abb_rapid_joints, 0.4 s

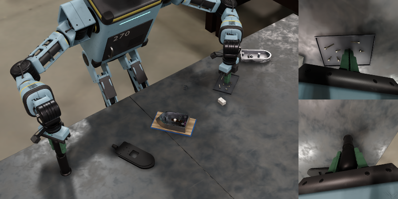R joints 84 72 -46 77 78 -100 60, 480 -593 915, -1 -1 -100, -87 -50 1, 35. L joints 79 57 -65 104 69 -86 57, 478 328 775, 1 0 -100, -25 97 -1, 2. Torso joints 397. Base. Camera 1573 -867 2164, -61 40 -69, 58 81 -4
T_ROB_R: MoveAbsJ [84.3,72.5,-46.2,77.4,77.6,-99.7,60.2], vmax, fine, tool0;
T_ROB_R: g_MoveTo 35.4;
T_ROB_L: MoveAbsJ [79.4,57.2,-65.4,103.9,68.7,-86.4,57.3], vmax, fine, tool0;
T_ROB_L: g_MoveTo 1.6;
Set_torso [397.1];
Set_base [0.0,0.0,0.0];

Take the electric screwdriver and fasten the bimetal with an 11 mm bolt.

T_ROB_R: MoveAbsJ [81.2,71.8,-41.8,77.4,76.4,-100.6,60.0], vmax, fine, tool0;
T_ROB_R: g_MoveTo 0.0;
T_ROB_L: MoveAbsJ [76.1,56.7,-61.4,103.8,67.4,-87.7,56.7], vmax, fine, tool0;
T_ROB_L: g_MoveTo 0.0;
Set_base [0.1,0.0,0.0];
